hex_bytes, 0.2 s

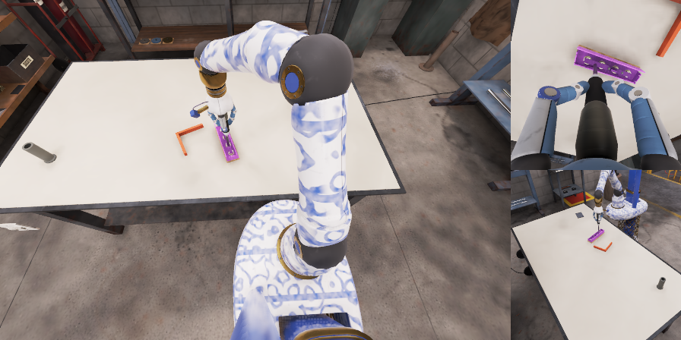R -115 528 483, 0 100 4, -17 -4 99, 23, tips 0 -19 146, 16 9 146, -17 9 147. Base. Camera 700, 0 88 48, 100 0 0

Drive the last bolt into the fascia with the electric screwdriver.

8017FF80D800800800F168008007F3800800800800800800800800800
